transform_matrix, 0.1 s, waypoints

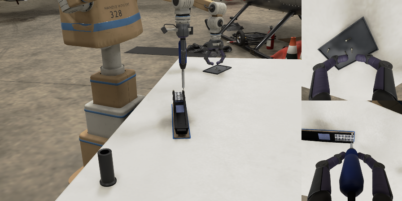R 483 -155 198, 0 -5 -100, -45 89 -4, 26, tips 0 -22 146, 0 20 146. L 438 373 28, 0 0 -100, -70 -72 0, 16, tips 0 17 130, 0 -16 131. Base. Camera 1042 -1380 558, -47 80 -37, 87 49 -6
right matrix: -0.891 -0.455 0.000 0.483 -0.454 0.890 -0.048 -0.155 0.022 -0.043 -0.999 0.198; gripper: 0.026; thumb: 0.000 -0.022 0.146; index: 0.000 0.020 0.146
left matrix: 0.716 -0.698 0.002 0.438 -0.698 -0.716 0.001 0.373 0.001 -0.002 -1.000 0.028; gripper: 0.016; thumb: 0.000 0.017 0.130; index: 0.000 -0.016 0.131
base: 0.000 0.000 0.000

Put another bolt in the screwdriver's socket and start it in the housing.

right matrix: -0.893 -0.451 -0.001 0.482 -0.450 0.892 -0.050 -0.155 0.023 -0.044 -0.999 0.197; gripper: 0.011; thumb: 0.000 -0.005 0.139; index: 0.000 -0.003 0.136
left matrix: 0.712 -0.702 0.002 0.438 -0.702 -0.712 -0.011 0.373 0.009 0.007 -1.000 0.028; index: 0.000 -0.016 0.130
base: 0.000 0.001 0.000
